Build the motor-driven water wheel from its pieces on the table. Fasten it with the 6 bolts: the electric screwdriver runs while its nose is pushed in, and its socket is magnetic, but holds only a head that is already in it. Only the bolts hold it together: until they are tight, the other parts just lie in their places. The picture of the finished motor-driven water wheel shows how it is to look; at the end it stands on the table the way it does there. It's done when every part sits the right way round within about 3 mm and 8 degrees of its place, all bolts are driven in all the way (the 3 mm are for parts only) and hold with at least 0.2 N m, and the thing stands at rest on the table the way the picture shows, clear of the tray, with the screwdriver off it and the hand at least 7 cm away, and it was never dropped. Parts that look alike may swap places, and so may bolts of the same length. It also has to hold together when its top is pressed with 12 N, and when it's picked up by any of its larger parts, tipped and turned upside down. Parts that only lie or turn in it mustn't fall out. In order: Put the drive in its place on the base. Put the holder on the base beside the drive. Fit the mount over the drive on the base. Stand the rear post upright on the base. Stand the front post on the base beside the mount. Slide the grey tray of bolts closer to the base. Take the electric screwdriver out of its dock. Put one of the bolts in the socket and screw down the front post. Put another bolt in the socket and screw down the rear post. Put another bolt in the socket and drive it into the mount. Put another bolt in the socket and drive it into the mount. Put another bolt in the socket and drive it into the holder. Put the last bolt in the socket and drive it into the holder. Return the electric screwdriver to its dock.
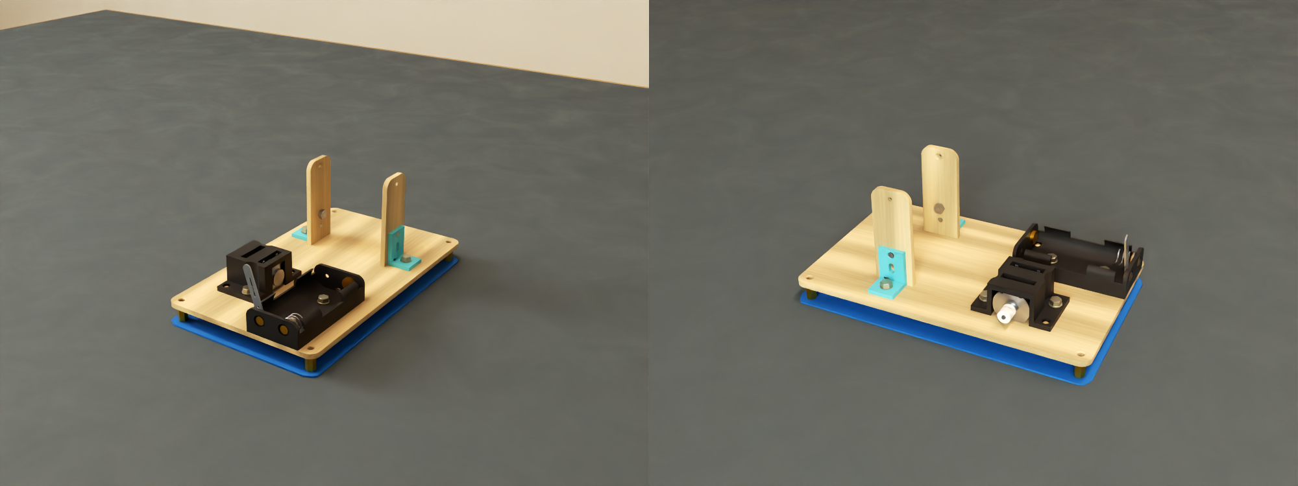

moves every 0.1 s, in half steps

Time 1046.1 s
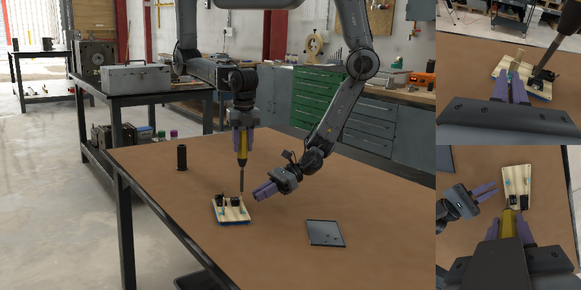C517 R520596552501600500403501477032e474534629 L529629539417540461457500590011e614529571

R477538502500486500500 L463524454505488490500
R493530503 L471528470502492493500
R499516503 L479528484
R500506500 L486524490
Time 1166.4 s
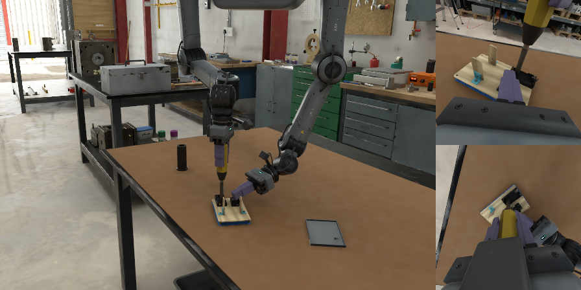C517 R505607555499600501534499594032e478534635 L514634554417534455453501588000e593534587

hold
hold
hold
R501508502
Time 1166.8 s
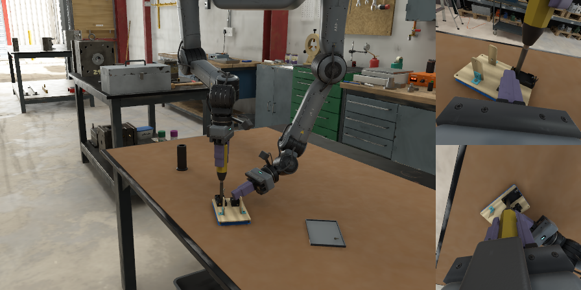C517 R505608555499600501534500594032e478534635 L514634554417534455453501588000e593534587

R503508501
hold
R501508502
R501508502
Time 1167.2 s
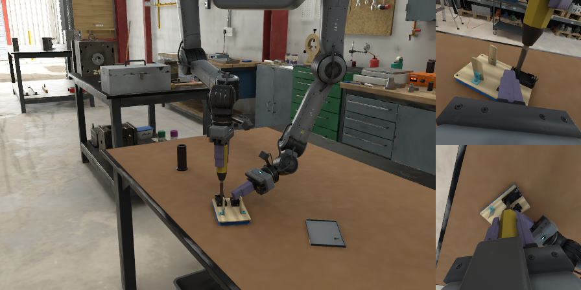C517 R505608555499600501534499594032e478534635 L514634554417534455453501588000e593534587

hold
R501508502
hold
R501508502
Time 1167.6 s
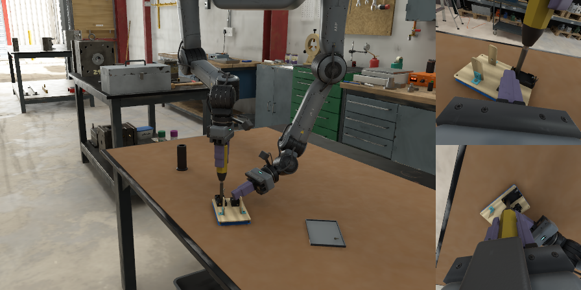C517 R505608555499600501534500594032e478534635 L514634554417534455453501588000e593534587

hold
R503508501
hold
hold
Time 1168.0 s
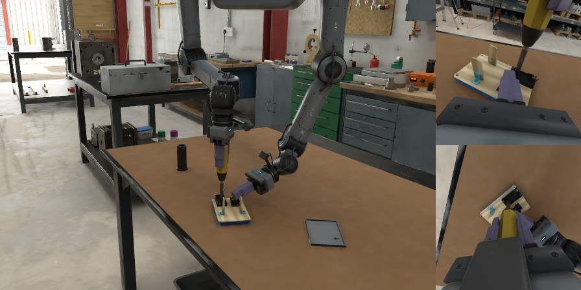C517 R505608555499600501534499594032e478534635 L514634554417534455453501588000e593534587

hold
hold
hold
hold
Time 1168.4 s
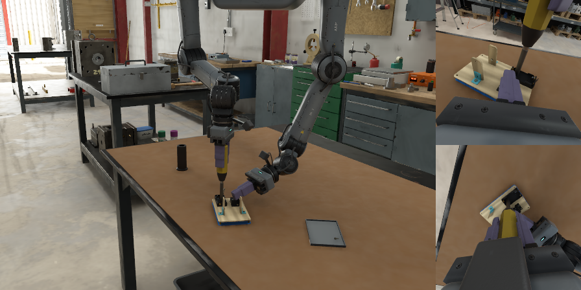C517 R505608555499600501533499594032e478534635 L514634554417534455453501588000e593534587

hold
hold
hold
hold
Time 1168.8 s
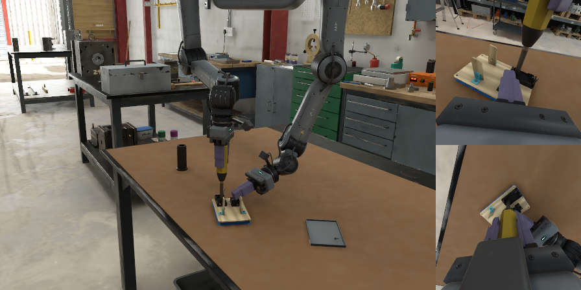C517 R505608555499600501534499594032e478534635 L514634554417534455453501588000e593534587

hold
hold
hold
hold
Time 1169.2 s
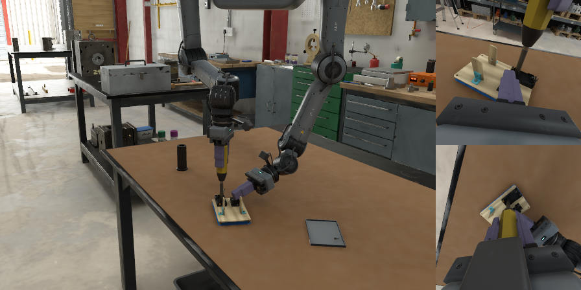C517 R505608555499600501534500594032e478534635 L514634554417534455453501588000e593534587

hold
hold
hold
hold
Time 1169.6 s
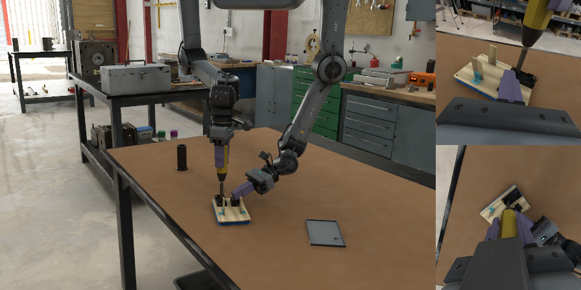C517 R505608555499600501534500594032e478534635 L514634554417534455453501588000e593534587

hold
hold
hold
hold
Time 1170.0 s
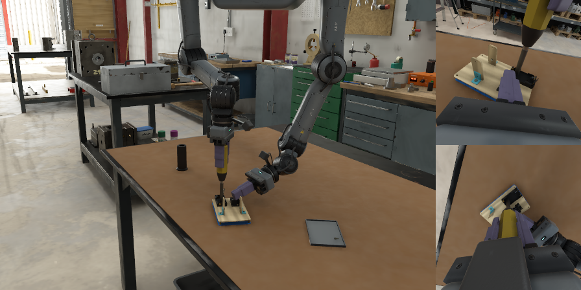C517 R505608555499600501534499594032e478534635 L514634554417534455453501588000e593534587

hold
hold
hold
hold
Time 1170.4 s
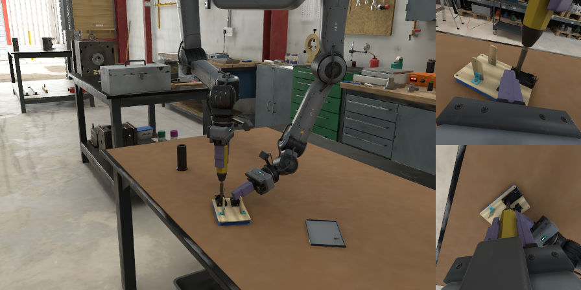C517 R505608555499600501534499594032e478534635 L514634554417534455453501588000e593534587

hold
hold
hold
hold
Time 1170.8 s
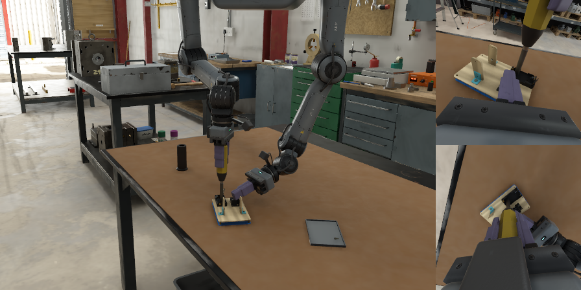C517 R505608555499600501534499594032e478534635 L514634554417534455453501588000e593534587

hold
hold
hold
hold
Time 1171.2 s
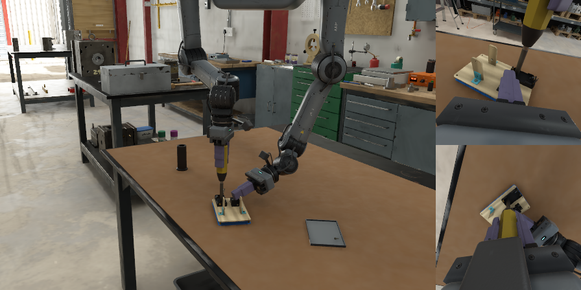C517 R505608555499600501534499594032e478534635 L514634554417534455453501588000e593534587

hold
hold
hold
hold
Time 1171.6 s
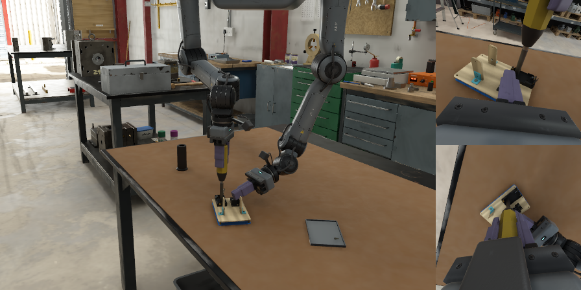C517 R505608555499600501534500594032e478534635 L514634554417534455453501588000e593534587

hold
hold
hold
hold
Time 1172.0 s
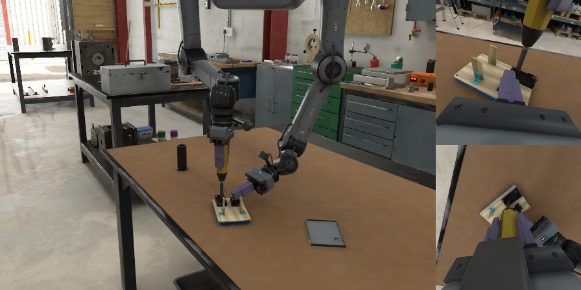C517 R505608555499600501534499594032e478534635 L514634554417534455453501588000e593534587

hold
hold
hold
hold
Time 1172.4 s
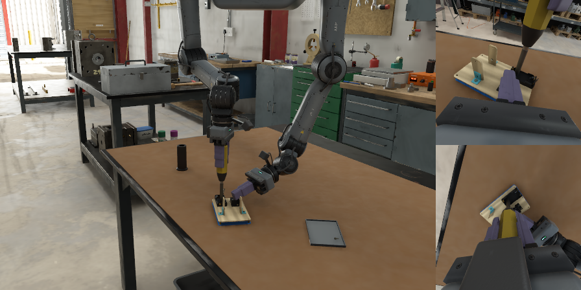C517 R505608555499600501534499594032e478534635 L514634554417534455453501588000e593534587

hold
hold
hold
hold
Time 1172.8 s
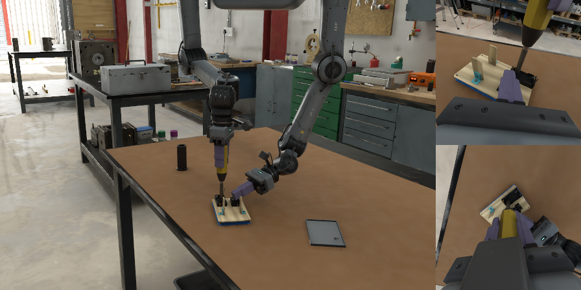C517 R505608555499600501534499594032e479534635 L514634554417534455453501588000e593534587

hold
hold
hold
hold
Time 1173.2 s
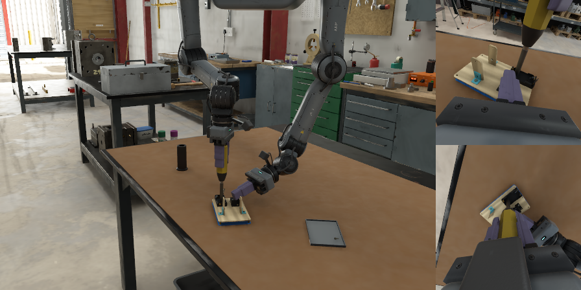C517 R505608555499600501534500594032e478534635 L514634554417534455453501588000e593534587

hold
hold
hold
hold
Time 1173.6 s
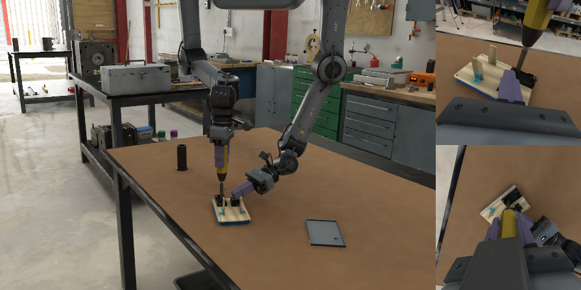C517 R505608555499600501534499594032e478534635 L514634554417534455453501588000e593534587

hold
hold
hold
hold
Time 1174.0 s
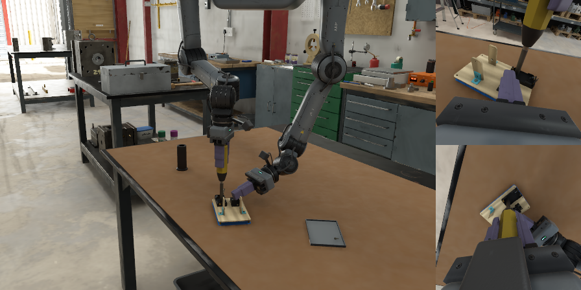C517 R505608555499600501534499594032e478534635 L514634554417534455453501588000e593534587

hold
hold
hold
hold
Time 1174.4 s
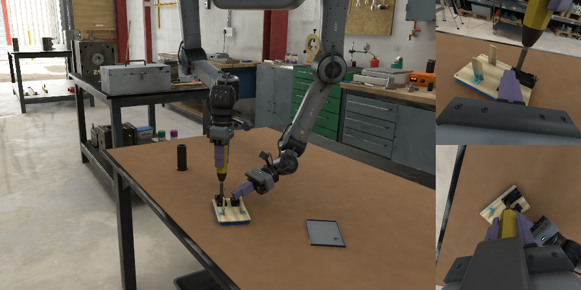C517 R505608555499600501534499594032e478534635 L514634554417534455453501588000e593534587

hold
hold
hold
hold
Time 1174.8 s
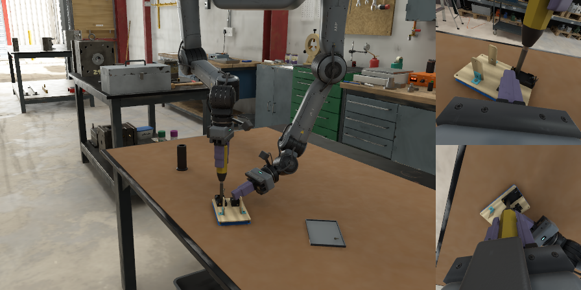C517 R505608555499600501534499594032e479534635 L514634554417534455453501588000e593534587

hold
hold
hold
hold
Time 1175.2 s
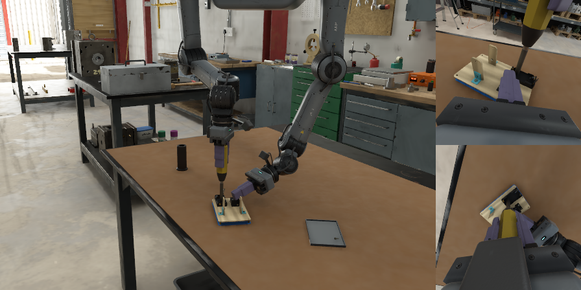C517 R505608555499600501534500594032e478534635 L514634554417534455453501588000e593534587

hold
hold
hold
hold
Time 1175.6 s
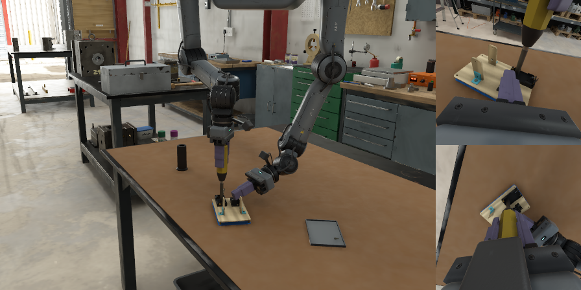C517 R505608555499600501534499594032e478534635 L514634554417534455453501588000e593534587

hold
R503502501
R501496502
R501490502
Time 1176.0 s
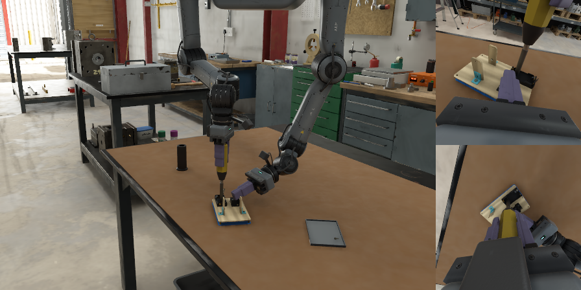C517 R505607555499600501534500594032e478534635 L514634554417534455453501588000e593534587

R503478501
R503462501
R499454498 L505506502
R500452500 L506502504
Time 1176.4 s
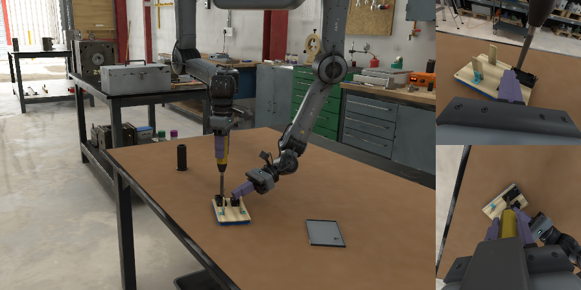C517 R505599555499600500534500594032e472534634 L515634554417534456453501588000e593534587

R502456499 L510494503
R500470500 L513478506
R500482500 L520468503501500497514
L533468496503500492500e588484490
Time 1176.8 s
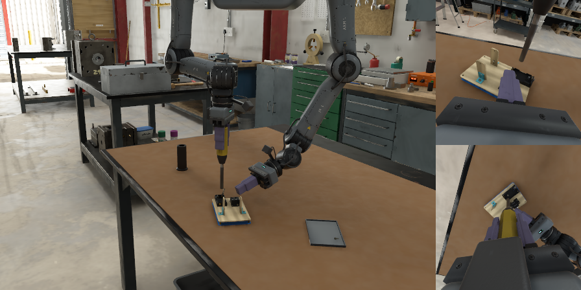C517 R505593556499600500534500594032e466534632 L518629555418537456453501588000e604533586

L544478481507502485500
L559494463510502475500
L570508448513502467500
L575516439516504464500
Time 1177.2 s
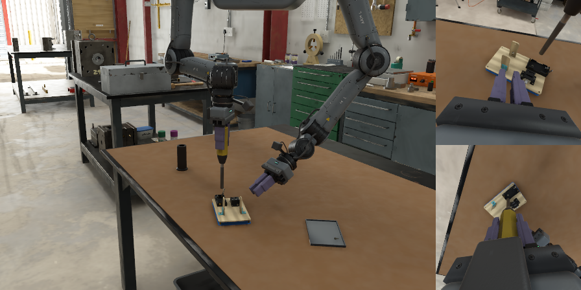C517 R505593555499600500534500594032e466534632 L532628546428557461454503589014e623527578

L580520435517504461500
L581520432518504459500
L579518433518504459500
L580516429518504459500
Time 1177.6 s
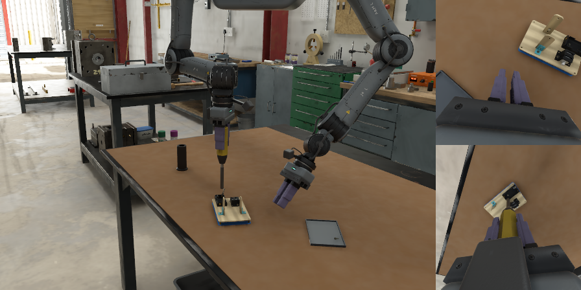C517 R505593555499600500534500594032e466534632 L548632533446579471458504591014e633519563

L582514428518504459500
L580510429519504461500
L581508431521506460500
L581508431521506460500
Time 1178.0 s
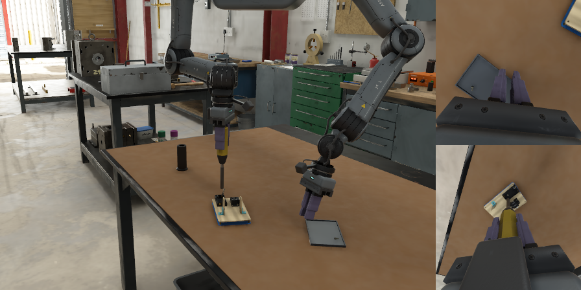C517 R505593555499600500534500594032e466534632 L568635516476596487463503593014e634513550

L577508432520504462500e462498452
L566512443517504466500
L549518460513504473500
R500498500 L529524474511502483500
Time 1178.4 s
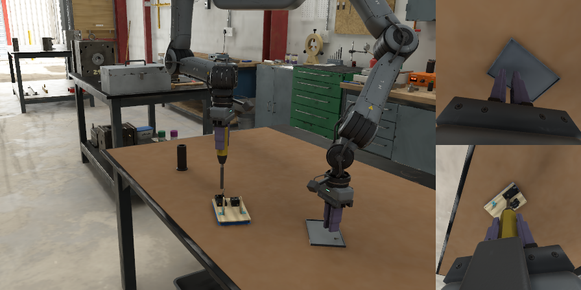C517 R505593555499600500534500594032e466534632 L582638504498600498466501594014e625514541

L514524491
L504520499501500497500
L503514501
hold
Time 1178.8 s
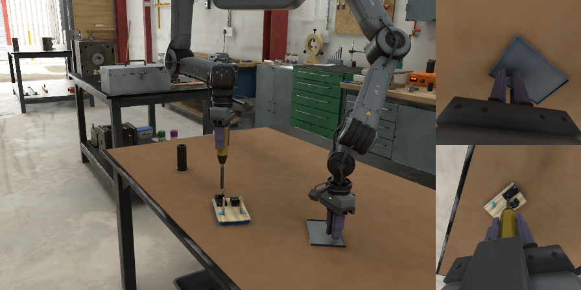C517 R505593555499600500534500594032e466534632 L583642503500600500466500594014e619515539

hold
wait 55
L500502500
L499506498
L497510499
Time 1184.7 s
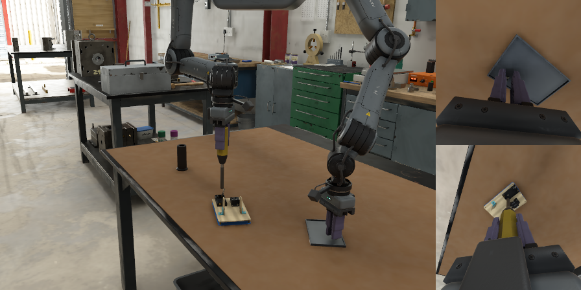C517 R505593555499600500534500594032e466534632 L583642503500600500466500594014e619516539

L497512499
L499514498
L499510498
L500506500
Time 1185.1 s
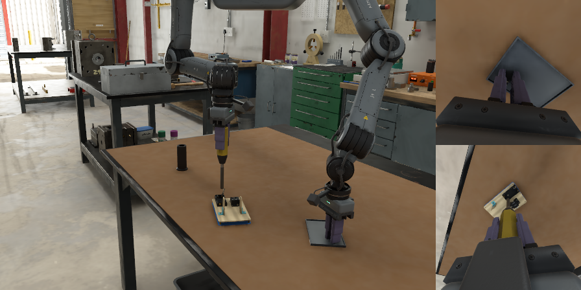C517 R505593555499600500534500594032e466534632 L582645503500600500466500594014e616517539

hold
hold
L502502499502500499486
hold
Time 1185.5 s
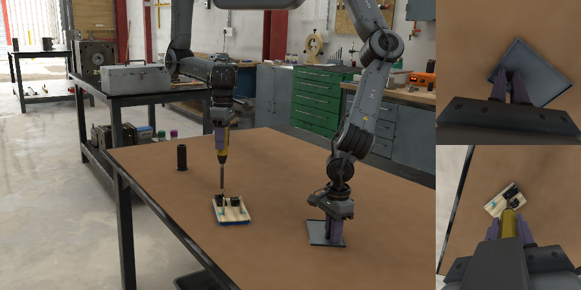C517 R505593555499600500534500594032e466534632 L582645503500600501466500594014e615517539

hold
hold
hold
hold
L499500503
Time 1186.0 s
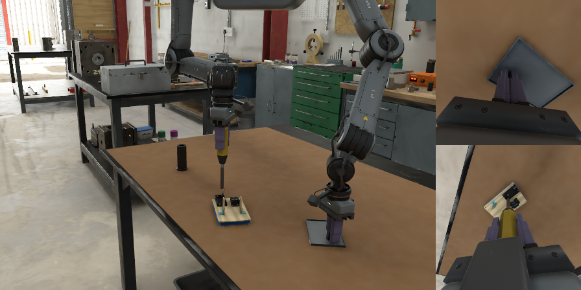C517 R505593555499600500534500594032e466534632 L582645503500600500466500594006e615517539

L499496503
L496492501
L491490499
L485492499
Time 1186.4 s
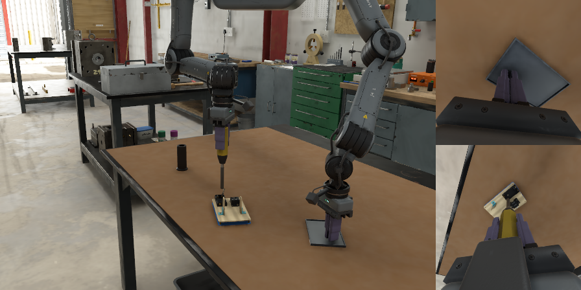C517 R505593555499600500534500594032e466534632 L581644503500600500466500594006e616517539

L487502501
L490508502
L496508501
L499506498
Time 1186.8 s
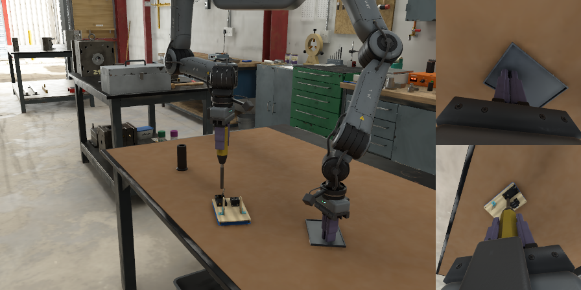C517 R505593555499600500534500594032e466534632 L580645504500600500466500594006e614517539

hold
L500500500498500501514
L500500500498500501508
hold
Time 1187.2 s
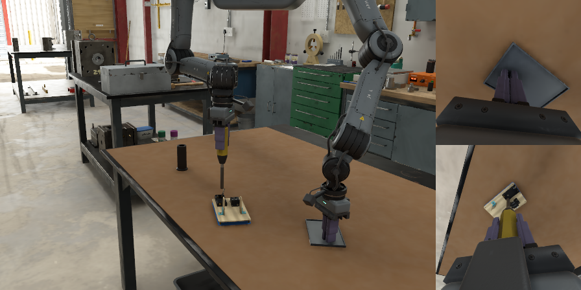C517 R505593555499600500534500594032e466534632 L580645503500600500466500594010e614517539

hold
hold
hold
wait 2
L500498500
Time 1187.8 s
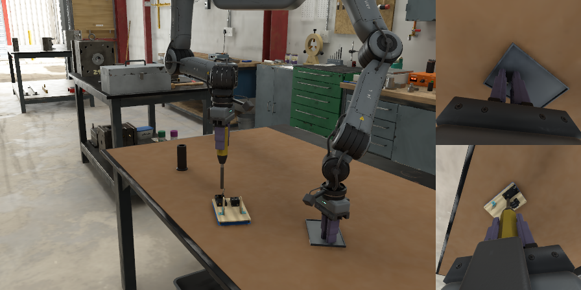C517 R505593555499600500534500594032e466534632 L579645503500600500466500594014e614518539

L501492502
L503482503
L510472503
L517468504
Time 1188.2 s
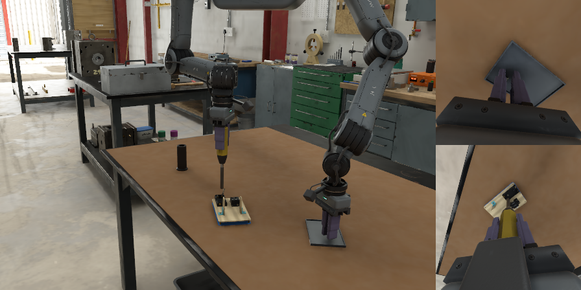C517 R505593555499600500534500594032e466534632 L580641504500600499466500594014e619516539

L517474506
L510482505
L503492501
hold
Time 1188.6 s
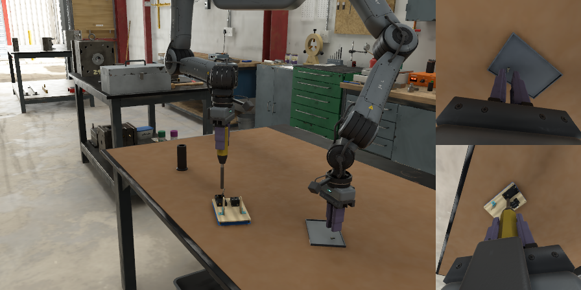C517 R505593555499600500534500594032e466534632 L583637505500600500466500594014e624513539

hold
hold
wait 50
L501500502501500497496
L505504502503502492500
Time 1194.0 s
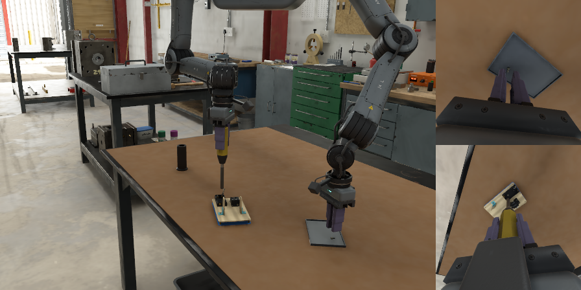C517 R505593555499600500534500594032e466534632 L583637505501600500466500594014e624513539

L510508503505502485500
L512514504507502478505
L514516508509502477500
L510514505506502483500
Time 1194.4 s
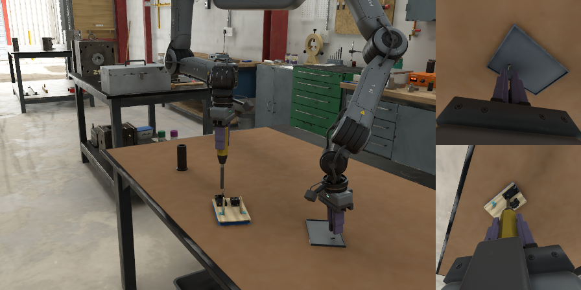C517 R505593555499600500534500594032e466534632 L585640506514599505468500595009e615516537

L507510502504502488500
hold
L500500500501500497500
L503500501
